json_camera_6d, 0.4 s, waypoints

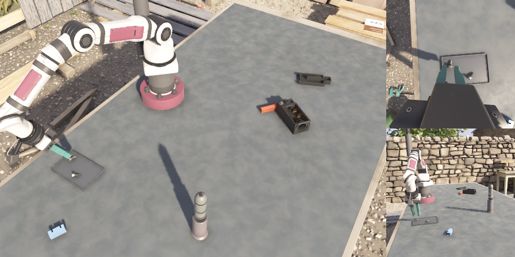R -408 77 1063, 27 41 87, 73 50 -46, 18. Camera 880, 0 -68 -73
{"arm": {"position": [-0.408, 0.077, 1.063], "rotation": [0.623, -0.764, 0.168, 0.734, 0.497, -0.462], "gripper": 0.018}}

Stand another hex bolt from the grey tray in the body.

{"arm": {"position": [-0.399, 0.094, 1.095], "rotation": [0.645, -0.749, 0.149, 0.710, 0.516, -0.479], "gripper": 0.018}}
